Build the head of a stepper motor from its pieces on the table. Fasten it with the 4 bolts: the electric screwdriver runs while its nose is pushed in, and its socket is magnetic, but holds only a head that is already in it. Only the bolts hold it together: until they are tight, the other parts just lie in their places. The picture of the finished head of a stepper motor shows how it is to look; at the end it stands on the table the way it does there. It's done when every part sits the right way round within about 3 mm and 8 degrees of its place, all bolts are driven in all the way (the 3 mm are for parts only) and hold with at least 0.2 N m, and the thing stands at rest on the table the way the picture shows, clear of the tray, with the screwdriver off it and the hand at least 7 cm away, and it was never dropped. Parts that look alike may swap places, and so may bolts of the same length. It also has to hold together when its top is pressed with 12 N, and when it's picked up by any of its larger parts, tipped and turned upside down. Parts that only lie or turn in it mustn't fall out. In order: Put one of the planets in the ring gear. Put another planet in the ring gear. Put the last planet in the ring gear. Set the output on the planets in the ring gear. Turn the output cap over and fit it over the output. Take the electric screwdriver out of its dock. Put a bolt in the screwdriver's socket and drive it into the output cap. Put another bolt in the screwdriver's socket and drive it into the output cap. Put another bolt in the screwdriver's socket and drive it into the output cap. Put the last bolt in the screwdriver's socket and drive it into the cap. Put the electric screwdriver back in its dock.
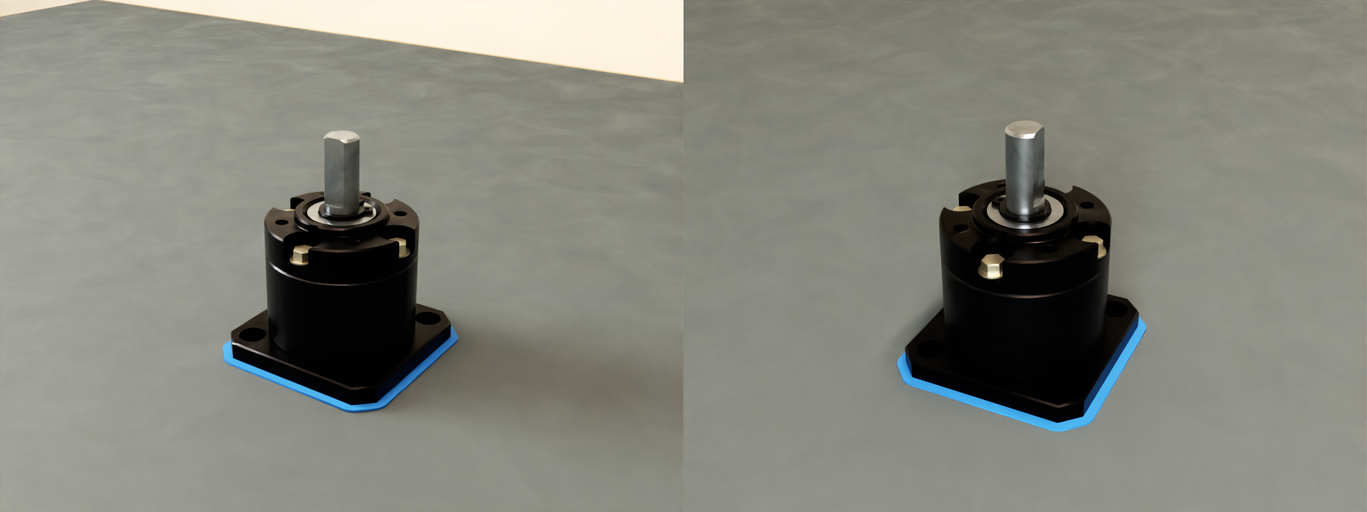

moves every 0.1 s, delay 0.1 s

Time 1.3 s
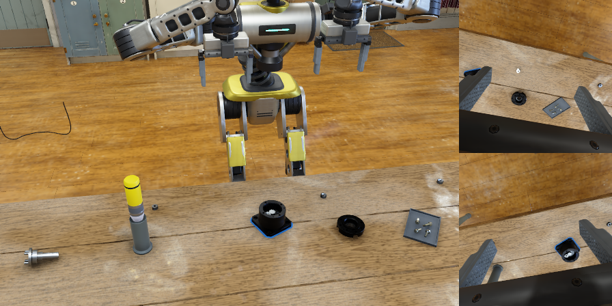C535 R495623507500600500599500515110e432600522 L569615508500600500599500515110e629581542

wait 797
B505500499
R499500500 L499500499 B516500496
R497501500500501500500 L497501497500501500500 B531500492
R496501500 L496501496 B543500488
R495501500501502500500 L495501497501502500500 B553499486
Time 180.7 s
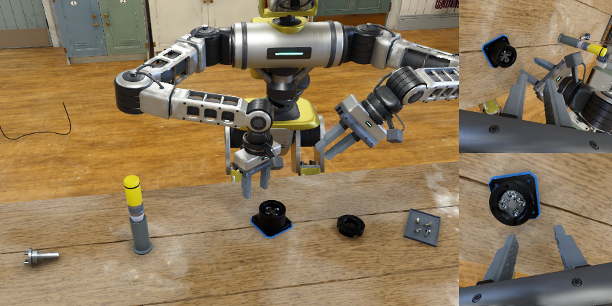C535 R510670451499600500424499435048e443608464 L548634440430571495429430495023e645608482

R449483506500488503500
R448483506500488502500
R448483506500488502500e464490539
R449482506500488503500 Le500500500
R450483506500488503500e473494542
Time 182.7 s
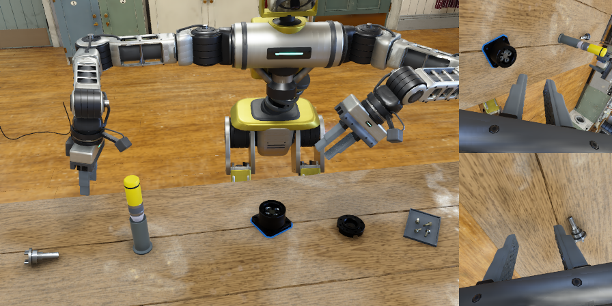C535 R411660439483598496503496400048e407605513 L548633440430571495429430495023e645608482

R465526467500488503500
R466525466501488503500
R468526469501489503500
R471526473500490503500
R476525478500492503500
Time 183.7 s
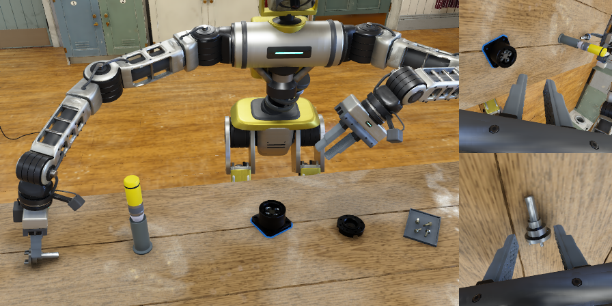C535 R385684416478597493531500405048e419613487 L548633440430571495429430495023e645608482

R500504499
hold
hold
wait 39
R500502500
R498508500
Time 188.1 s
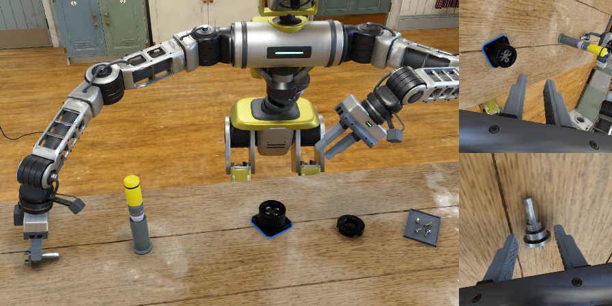C535 R385686416477597493531501405048e420614486 L548634440430571495429430495023e645608482

R497512500
R497513499
R498512499
R498510499
R498507499
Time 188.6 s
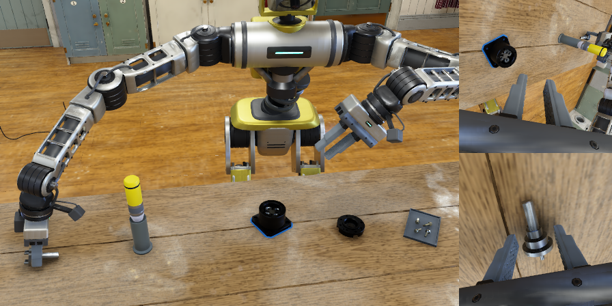C535 R384691416477597493531501405048e422617484 L548634440430571495429430495023e645608482

hold
hold
R500500500499500500460
R500500500500500500460
R500500500500500500460
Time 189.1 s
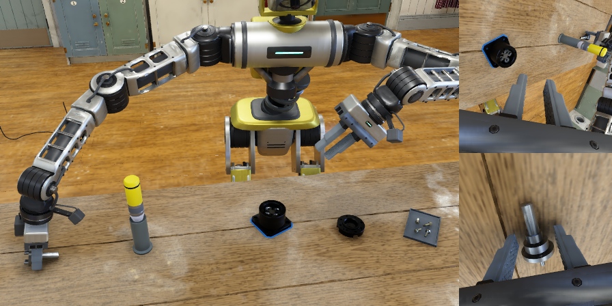C535 R384693415477597493531500405041e422618483 L548634440430571495429430495023e645608482

R500500500
hold
hold
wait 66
R500498500 L499500500501497500500
R500495500 L496501501502494500500
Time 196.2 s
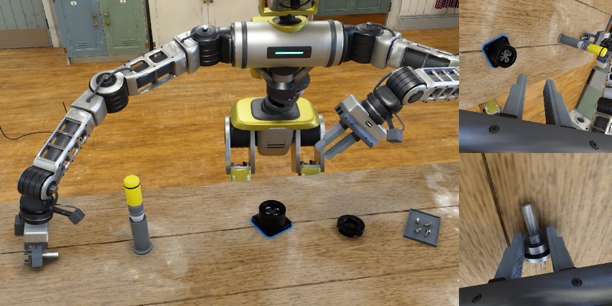C535 R383693416477597493531500405030e422618483 L548634440430571495429430495023e645608482

R501490500 L492503502503489500500
R503485500 L488505502504484500509
R508479499501500498500e496486502 L484506502505478501500
R514475498502499497500 L481508503506474502500
R524472496503499495500 L479509502505474503500
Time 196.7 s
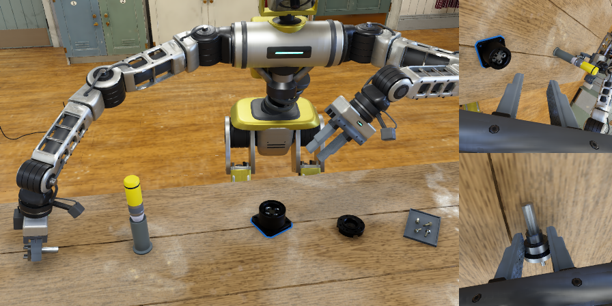C535 R385687415478597493531500405030e420614485 L543636440432572482433430474032e644606481

R531471496504499493500 L480510500505476503500
R539470495505498492500 L482511497504482502500
R545470495505497491500 L484512496503487502500
R547469494505497491500 L488512495
R546468494505498491500 L491511496501497500500
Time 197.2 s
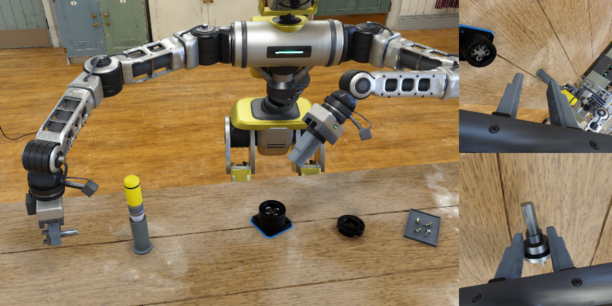C535 R402672413491600500535503406030e420607484 L532641440440571464451431446032e636606474

R547468494505498490500 L494508496500499500500
R547468494505498490500 L497505498
R547469494505497490500 L499502499
R547469494505497491500
R546472495505498491500
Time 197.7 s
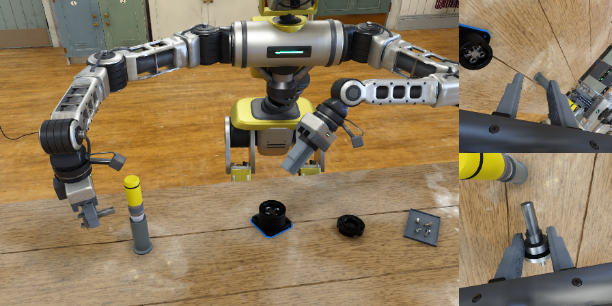C535 R427655410508599509540505408030e426602478 L530645438440571463453431445032e633608471

R547476498505498490500
R548484502505498490500e510495491
R549492506504498490500
R551502511504498490500
R551509514504498490500
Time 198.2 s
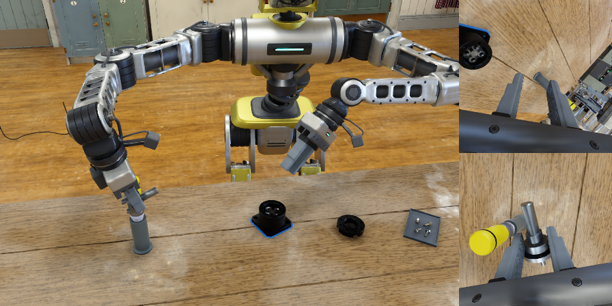C535 R453645410524595518544506411030e432599472 L529644438440571463453431445032e633607472

R552511515504498490500
R552512516504498489500e502509498
R553513516504497489500
R552513516504498490500
R552514516504498490500
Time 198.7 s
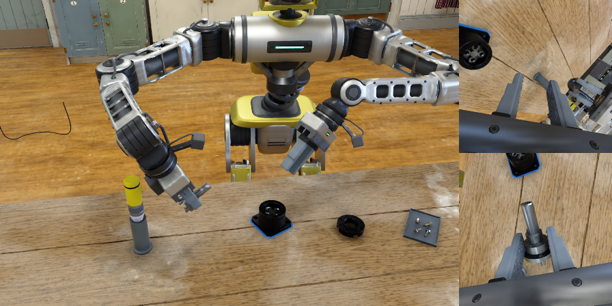C535 R481650419540588526549504413030e433605471 L530645438440571463453431445032e633606472

R552512516504498489500e507513494
R550512517503498490500
R548510516503499490500
R544506515503499491500
R537503513502499493500
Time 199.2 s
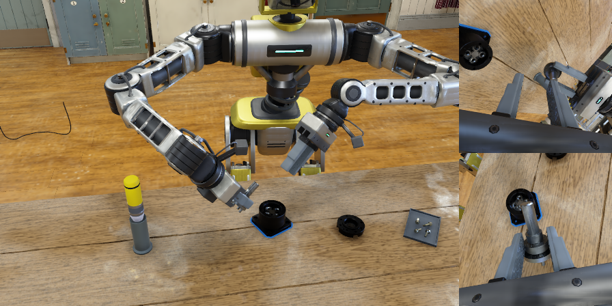C535 R508657427554577534552500415030e437612468 L530645438440571463453431445032e633608472

R527498510501499496500
R519495508501500497500
R511495505
R505496503
R501497501
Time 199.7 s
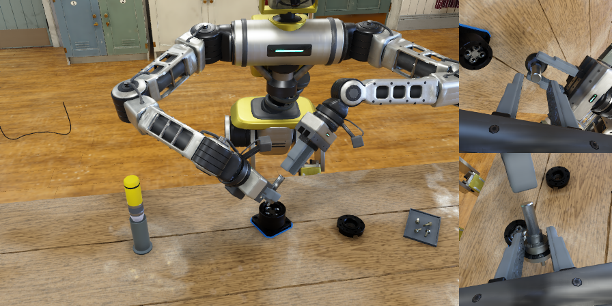C535 R522657433559572536553499415030e441615466 L530645438440571463453431445032e633608472

R500498500
hold
hold
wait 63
L498502499
L495504497
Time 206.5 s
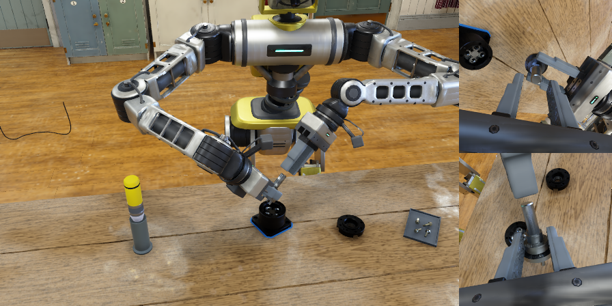C535 R522656433559572536553499415030e441615466 L530645438440571463453431445032e633608472

L492508496
L491511495
L491512494
L492510495
L495507497
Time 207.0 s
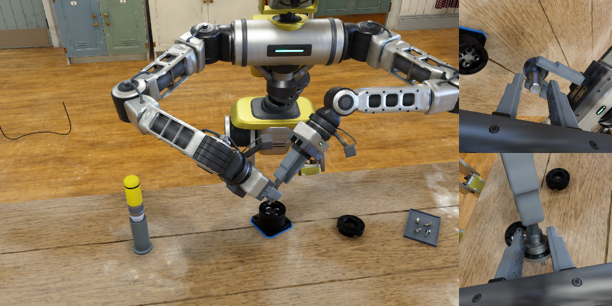C535 R522656433559572536553499415030e441615466 L525650435440571463453431445032e629611469

L498503499
hold
L500499500500500500468
hold
hold
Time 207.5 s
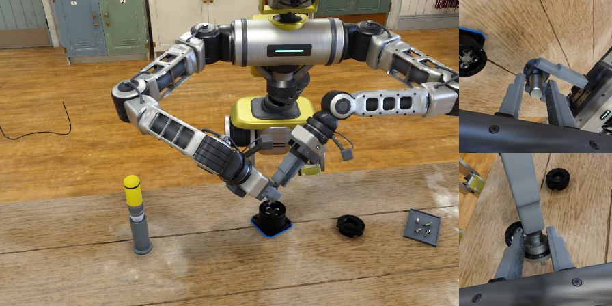C535 R522656433559572536553499415030e441615466 L524651435440571463453431445015e628612469

hold
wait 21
R500500500500500500522
hold
hold
hold
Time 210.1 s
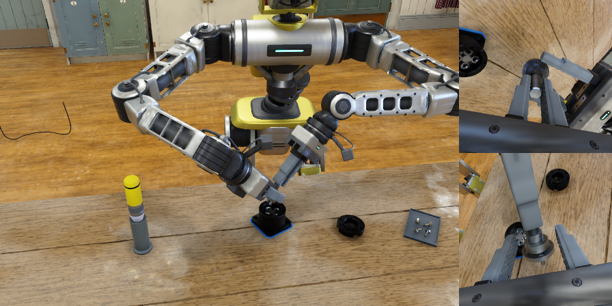C535 R522656433560572536553499415052e441615466 L524651435440571463453432444015e628612469

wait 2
R499499500
R498498499
R496495498
R493492496
R490488494 L500500501500500500500
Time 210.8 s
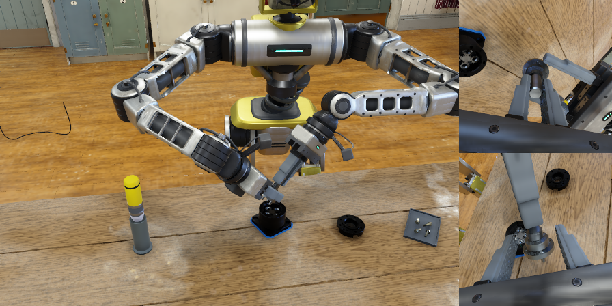C535 R521655432560572536553499415052e440615466 L524651435440571463453431444015e628612469

R486484492 L500501502501500498500
R482480490 L500502504502501495500
R478476488 L499504506504502490500
R477474487 L499507509506503486500
R479475487 L500509512508504482500e475480488
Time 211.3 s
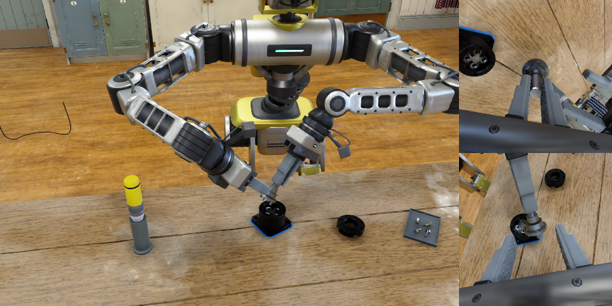C535 R512645427560572536553499415052e439611467 L524653437448579468445440442015e625610467

R483479489 L501510514510505479500
R488484493 L500510516511506478500
R492492496 L500512516512506478500
R497496498 L500511515511506479500
L500511514510505482500
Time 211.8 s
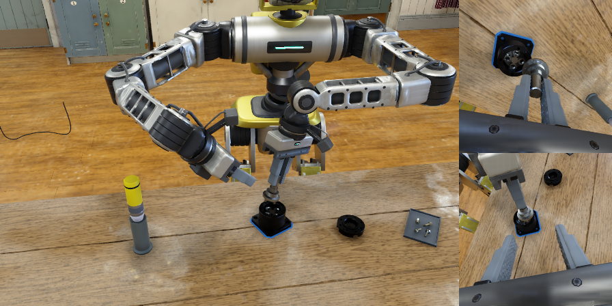C535 R505636423560572536553499415052e439605467 L524658445480597489422478441015e608601460

L501514511508504486500
R500500500 L501517507506503490500
L500519504503502494500
L500518502501501497500
L500515501500500499500
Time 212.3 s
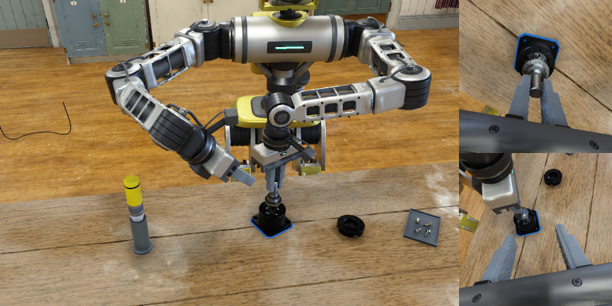C535 R505636423560572536553499415052e439605466 L524667449501600501417501445015e595602459

L500511500
L500507500
L500503500
hold
hold
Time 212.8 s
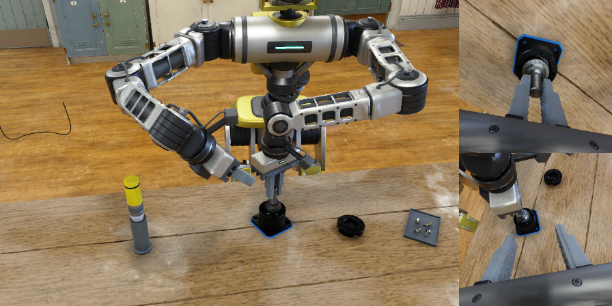C535 R505636423560572536553499415052e439605467 L524672449501600501417501445015e594605459

hold
hold
hold
L500500500
hold
hold
hold
hold
hold
hold
hold
hold
L500499500
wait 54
L500500500
L500501500500500501500
L500503500499500501500
L500504500
L500504500
L500504500
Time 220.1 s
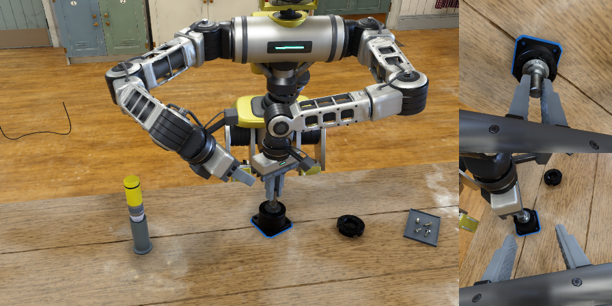C535 R505636423560572536553499415052e439605467 L524673449500600500417500445015e594606459

L500504500
L500505500
L500503500
L500501500
hold
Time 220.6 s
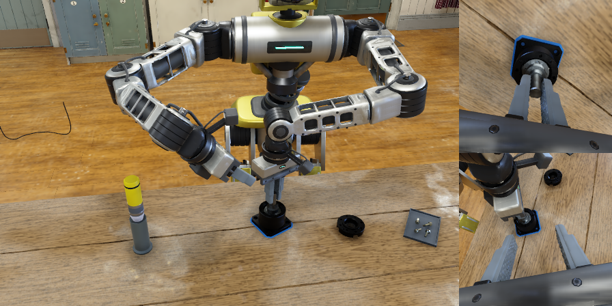C535 R505636423560572536553499415052e439605467 L524676449500600500417500445015e594607459

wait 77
L500500500500500500515
L500500500500500500513
hold
hold
hold
hold
L500499500
L500497500
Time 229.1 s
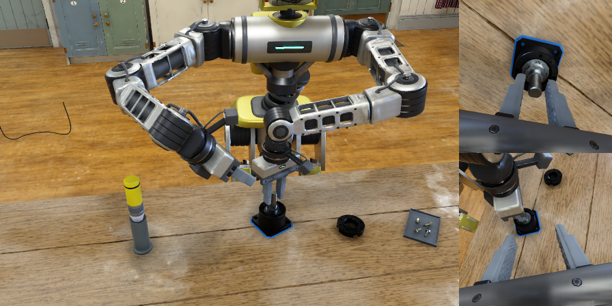C535 R505636423560572536553499415052e439605467 L524676449500600500417500445028e594607459

L500494500
L500489500
L502484500500501500500
L505479500500504500500
L510475499500508500540
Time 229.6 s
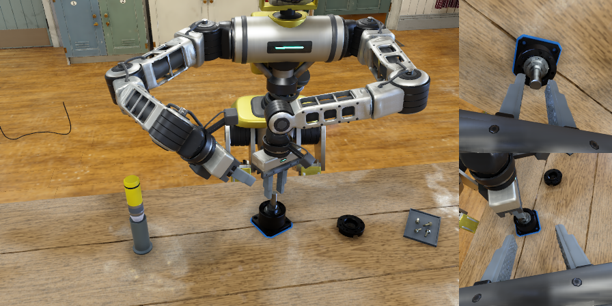C535 R505636423560572536553499415052e439605467 L525670449500600500416500446028e595605459

L515473498500513500540
L521476497500517500540
L528483496501522500520
L534493496501525499500
L537504496500526499500
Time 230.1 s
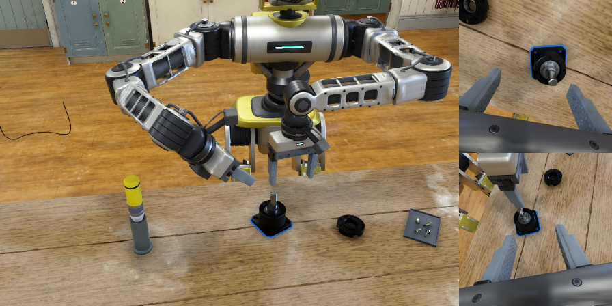C535 R505636423560572536553499415052e439605467 L536658448500600500403500474088e605598460

L539513495500527500500
L541521495500527500500
L542526495500527500500
L542527495500527499500
L540528495500526499500
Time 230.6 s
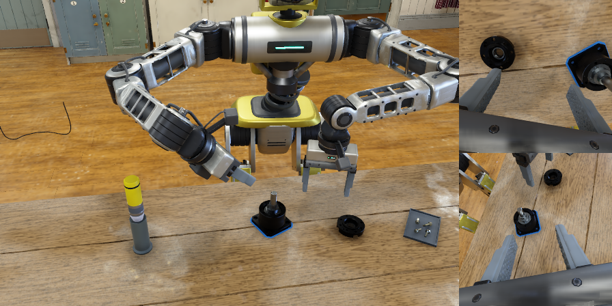C535 R505636423560572536553499415052e439605467 L558668445500600500403500523088e624602466

L535527495500523500500
L529526497500519500500
L521525498500514499500
L514523498500509499500
L507519499500504500500
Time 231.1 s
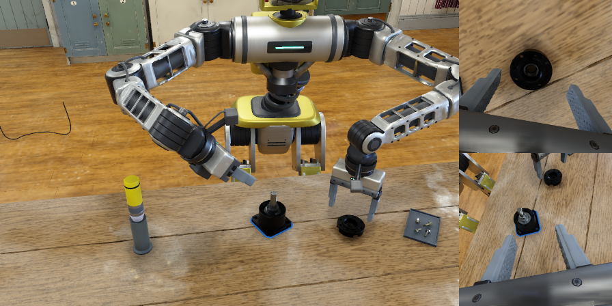C535 R505636423560572536553499415052e439605467 L573682443501600500417501555088e635608473

L503514500500502500500
L501509500
L500505499
hold
hold
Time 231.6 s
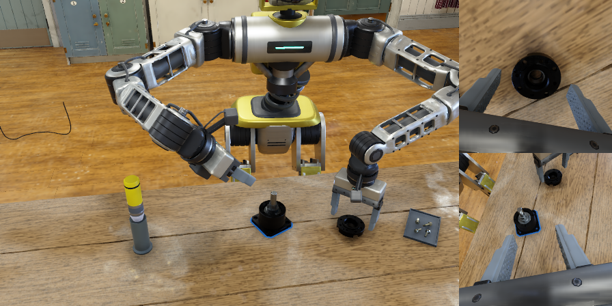C535 R505636423560572536553499415052e439605467 L575688443501600500418501558088e635611474

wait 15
L500502501
L500508501e499500499
L500514501
L499513500
L500510501
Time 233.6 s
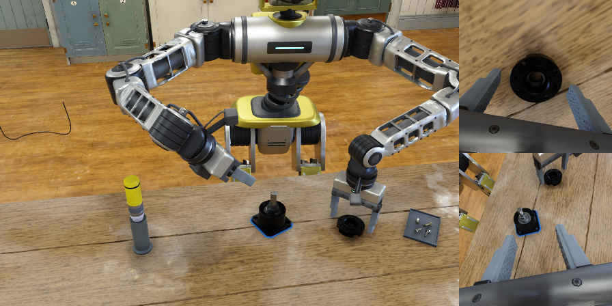C535 R505636423560572536553499415052e439605467 L575691443501600500418501558088e635611473

hold
L500502500
L500500500500500500460
L500500500500500500460
L500500500500500500460
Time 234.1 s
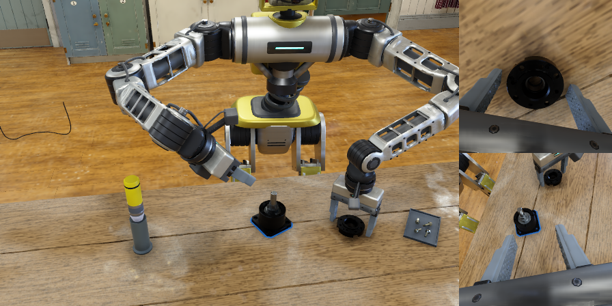C535 R505636423560572536553499415052e439605466 L575693444501600500418501558071e634613473

L500500500500500501490
L500500500500500501490
L500500500500500500490
hold
hold
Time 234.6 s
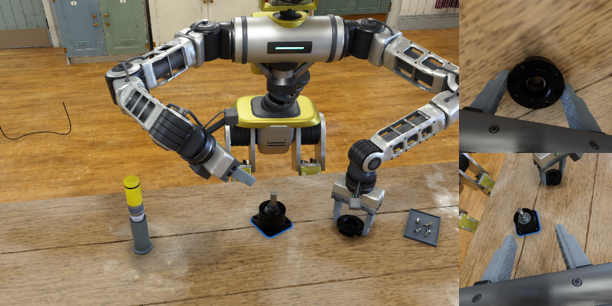C535 R505636423560572536553499415052e439605466 L575693444500600500418500558069e635613473

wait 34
R502499500499500499500 L500499500
R505499501498500496500 L500497499
R510498502497500492500 L500493499
R517497503496500488500 L500488500
R524496504494501483536 L499483500500500503500
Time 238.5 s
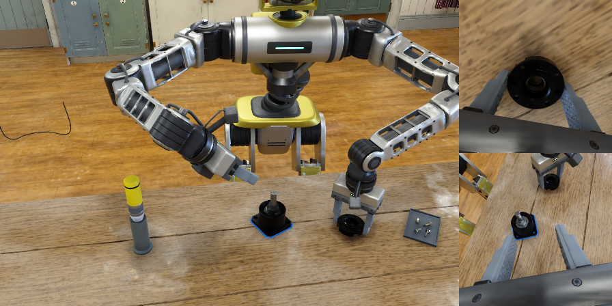C535 R507636423564569535553493415052e438606467 L575692443501600500418500558069e635612473

R530495506491502478500 L498479499500500506500
R533495506489503475500 L495476497499501510500
R534496506488504474500 L493475496499501515500
R534497506488504474500 L491474494499502520500
R534498506487505474500 L490472493499502524500
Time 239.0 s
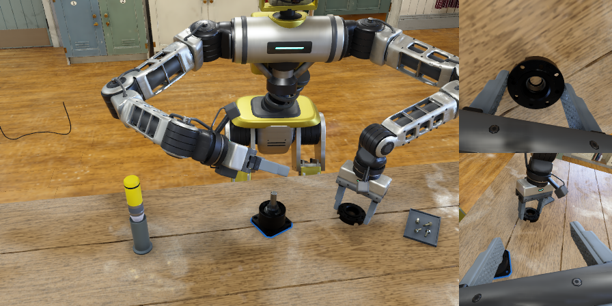C535 R523633426587543522540460418088e434618473 L573681442486599499420489559069e641609478

R533500506487506476500 L489471492499502527500
R531501505489507479500e507530510 L489470492498502528500
R529501504491506484500 L490469492497502528500
R528501503493505488500 L490469492497501527500
R524501503495503492500 L490469492498501527500
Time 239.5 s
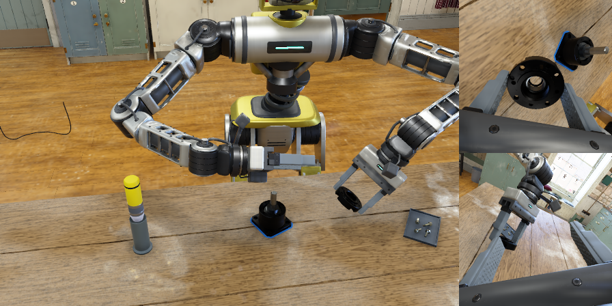C535 R540633429599508507510433427088e436634478 L567665438441581497436456563069e651611489

R519501501 L491468492497502528500
R514500501 L491467492497502528500
R509500500500500500500 L491467492497501528500
R505500500 L491467493497501527500
L492469494497500526500
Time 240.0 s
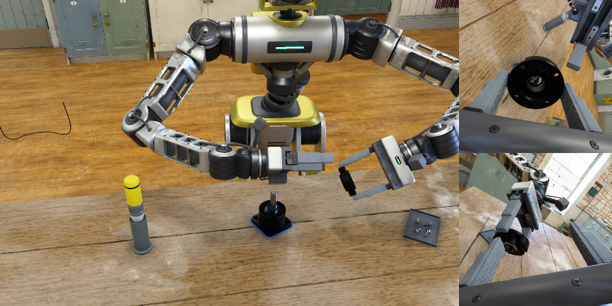C535 R549633430600501504503429430088e442639477 L562648434409542496467434567069e653619495

L491472494497500523500
L490477495498500518500e492514497
L489484496499500513500
L489490498499500508500
L490495499499500504500
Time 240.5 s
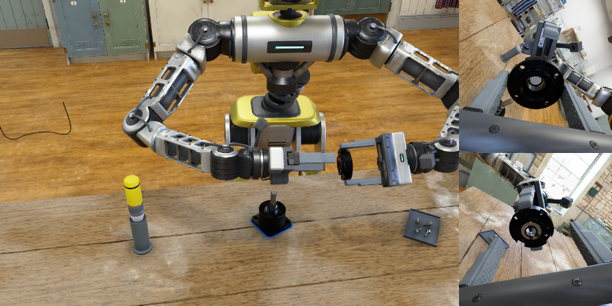C535 R550633429600501504503429430088e442639477 L558635431400506495493429570069e650628495

L493498500
L496500500500500501500
hold
hold
hold
